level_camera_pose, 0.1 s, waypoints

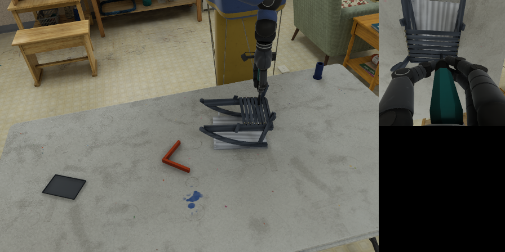R 242 802 1136, 0 100 3, 4 -3 100, 17, tips 0 -23 176, 15 16 177, -15 19 177. Base. Camera 1038, -5 66 75, 100 7 0
R560700534500600503504497600017t500500500i500500500m500500500 B500500500

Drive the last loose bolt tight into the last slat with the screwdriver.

R560701534500600503504497600003t500521491i500484493m500483493
